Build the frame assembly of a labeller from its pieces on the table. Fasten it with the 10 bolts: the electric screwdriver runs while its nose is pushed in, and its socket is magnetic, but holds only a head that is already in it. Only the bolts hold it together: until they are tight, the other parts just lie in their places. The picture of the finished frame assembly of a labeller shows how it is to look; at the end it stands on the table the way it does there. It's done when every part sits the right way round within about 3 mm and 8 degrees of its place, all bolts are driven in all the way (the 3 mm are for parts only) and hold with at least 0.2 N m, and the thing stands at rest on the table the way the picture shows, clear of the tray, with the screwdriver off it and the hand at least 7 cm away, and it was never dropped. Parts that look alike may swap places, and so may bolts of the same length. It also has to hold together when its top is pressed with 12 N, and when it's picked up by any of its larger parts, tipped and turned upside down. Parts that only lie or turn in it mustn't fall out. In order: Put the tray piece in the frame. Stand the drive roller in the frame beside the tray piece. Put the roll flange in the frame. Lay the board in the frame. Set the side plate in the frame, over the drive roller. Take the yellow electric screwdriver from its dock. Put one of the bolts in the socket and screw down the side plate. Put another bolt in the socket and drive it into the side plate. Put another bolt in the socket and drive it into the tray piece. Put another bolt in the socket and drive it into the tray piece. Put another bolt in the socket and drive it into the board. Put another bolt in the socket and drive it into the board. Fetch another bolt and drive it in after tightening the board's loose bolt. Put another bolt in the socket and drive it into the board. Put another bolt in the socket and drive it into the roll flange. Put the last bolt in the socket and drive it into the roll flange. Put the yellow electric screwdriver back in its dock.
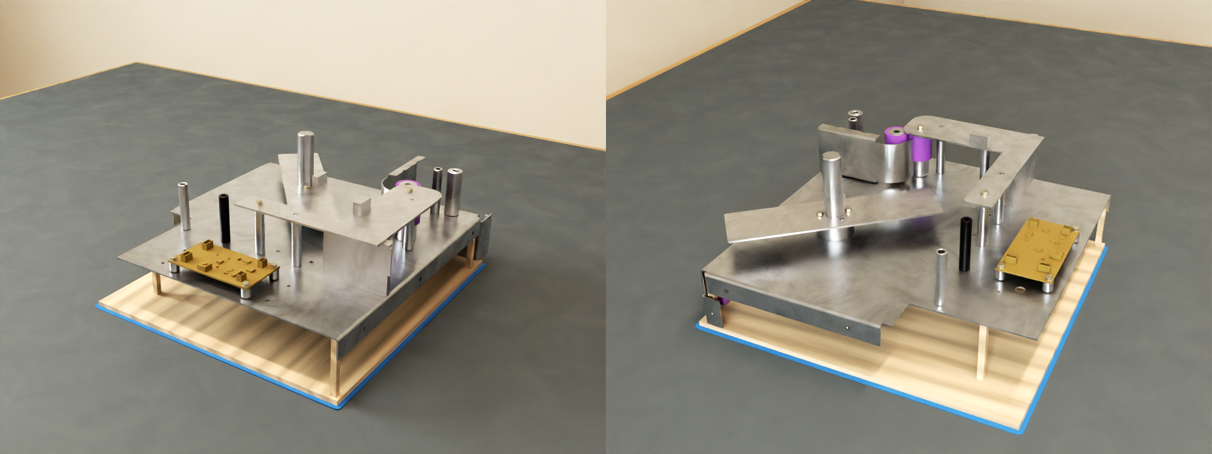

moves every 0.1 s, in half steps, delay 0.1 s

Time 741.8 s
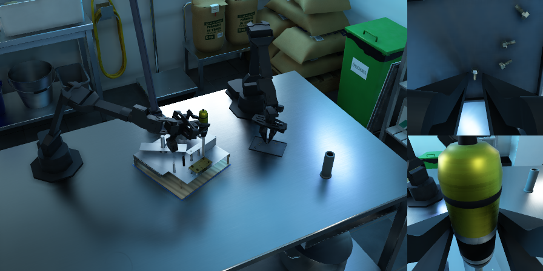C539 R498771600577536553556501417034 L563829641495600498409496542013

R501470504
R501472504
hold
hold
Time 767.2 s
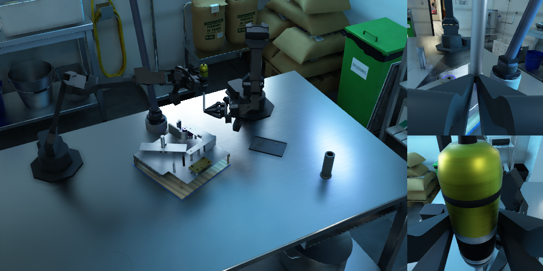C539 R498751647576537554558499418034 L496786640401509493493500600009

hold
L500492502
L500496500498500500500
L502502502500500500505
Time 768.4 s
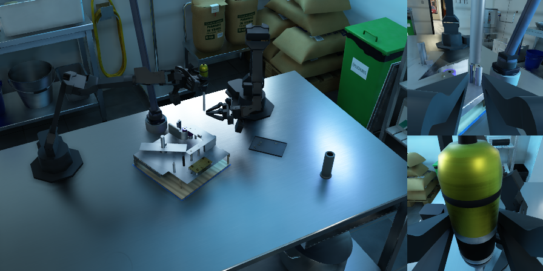C539 R498751647576537554558500418034 L498788640401510493493501600013

L502490498
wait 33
R494450499 L506490497
R496452499501500492500 L513490496496500501500
R498450498 L526490498496500499500
R498448498 L536490498497502496500
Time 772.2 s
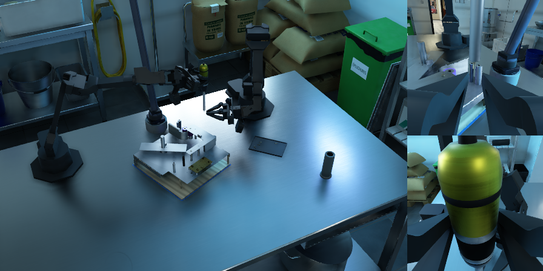C539 R498750647576537554558499418034 L499788640401510493493501600013

R499450494 L547496500502502489500
R500456486501502494500 L553502501507504481500
R503468469501504496500 L561516504510504466500
R503482449502506498500 L568532507514506451500
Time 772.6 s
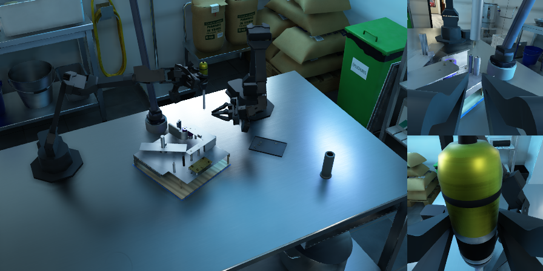C539 R498748646576537554558499419034 L506790641402517495494496600013

R505490422502506500500 L582548506520502436500
R505496398502508500500 L596560506524498425500
R503502374502510500500 L612566501525492419500
R502504358502510498500 L625570495522486415500
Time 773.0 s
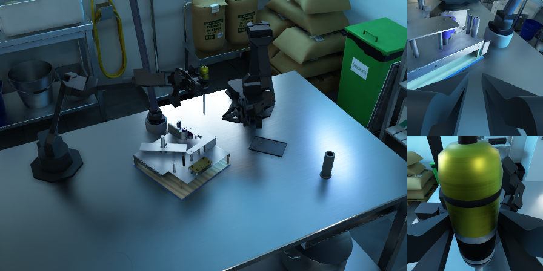C539 R499750635576539551556500417034 L519799643413549502492482598013

R495502351504510497500 L634568489516482416500
R489498350503510495500 L643564484513478419500
R483498353505510495500 L649562481507478422500
R479496355505510495500 L652560478503478424500
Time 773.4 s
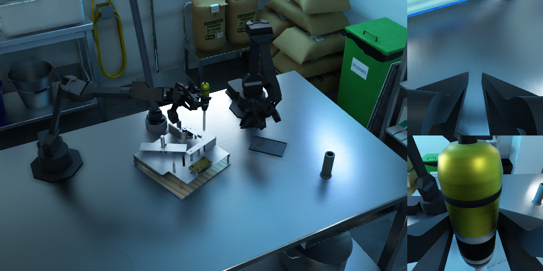C539 R499755612579540547551500414034 L539812642442581503472476593013

R474494360505510493500 L652552476498482429500
R469496367505510493500 L650542473495484434500
R470502383505508491500 L633528473492488442500
R471506403505508491500 L611514475492492453500
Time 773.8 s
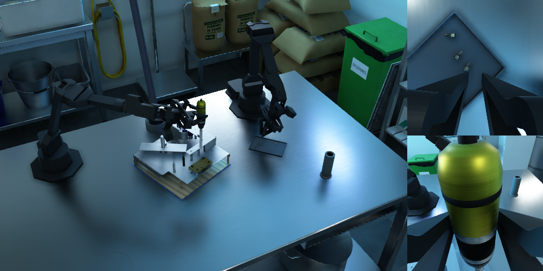C539 R495758589582538543546500411034 L562821640476597500455489589013

R478512433505506491500 L579506478492496465500
R485516458 L552500483
R493518481505502493500 L526496487
R498516498 L509492492
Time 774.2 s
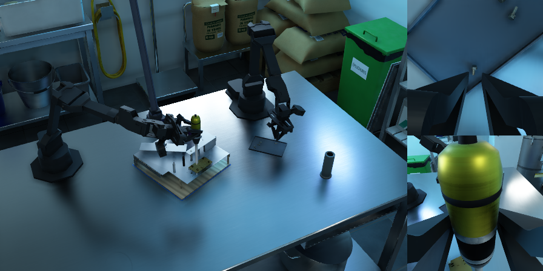C539 R492764577584536540543500410034 L574823638494600498452499588013

R501508506 L503490493
R504498510 L501490494
R504488510
hold
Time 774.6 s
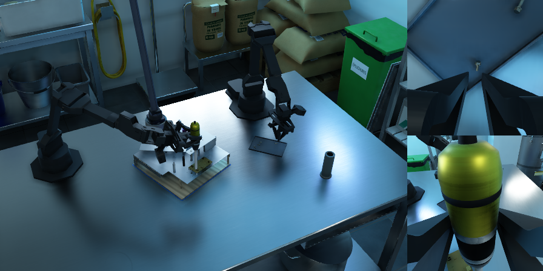C539 R491768577584536541543501410034 L574823638494600498452499588013

hold
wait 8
R501476504
hold
hold
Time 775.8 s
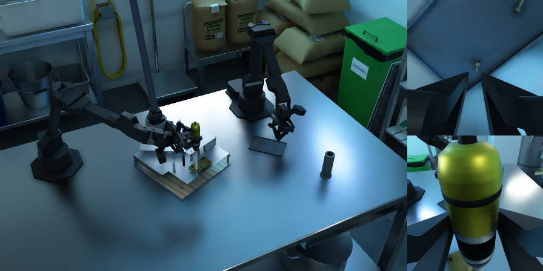C539 R492769577584536541543501410034 L574823638494600498452499588013

hold
hold
hold
hold
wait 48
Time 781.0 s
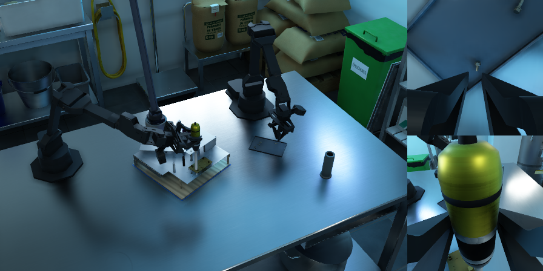C539 R492769578584536541543501410034 L574823638494600498452499588013

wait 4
L501492494496498499487
L500500498498488498500
L498510502500476500500
L497518505502468500500
L497520505502466500500
L496518503500476500500
